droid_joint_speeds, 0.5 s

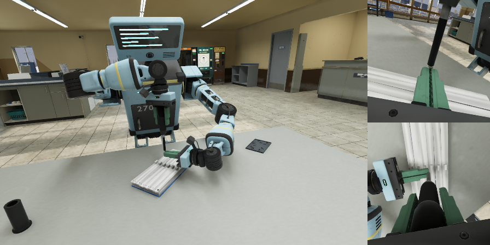R joints 131 13 -84 94 -79 98 118, 467 0 241, 0 0 -100, -58 -81 0, 34. L joints 96 20 -87 59 -22 88 -106, 473 8 93, -64 -76 -9, -76 65 0, 2. Torso joints 365. Base. Camera 1173 -84 474, -92 23 -32, 25 97 -4

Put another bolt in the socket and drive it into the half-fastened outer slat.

[-0.01, 0.00, -0.01, 0.00, -0.01, -0.01, 0.00, 1.00, 0.00, 0.00, 0.00, 0.00, 0.00, 0.00, 0.00, 1.00, 0.000, 0.000, 0.000, 0.000]
